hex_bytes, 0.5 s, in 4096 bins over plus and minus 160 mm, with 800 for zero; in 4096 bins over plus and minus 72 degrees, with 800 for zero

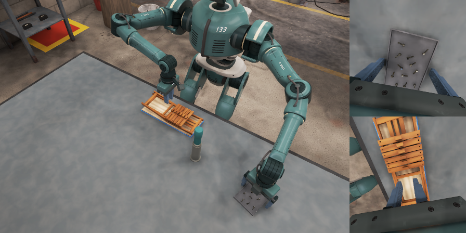R -28 832 820, 0 100 0, -58 0 -82, 26. L 324 932 387, 0 100 0, 64 1 -77, 109. Base. Camera 1704, 0 76 65, 100 0 0

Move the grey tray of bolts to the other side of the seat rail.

800800800800800800C3C7FB7FB7FF7F380B7FE44D800800800
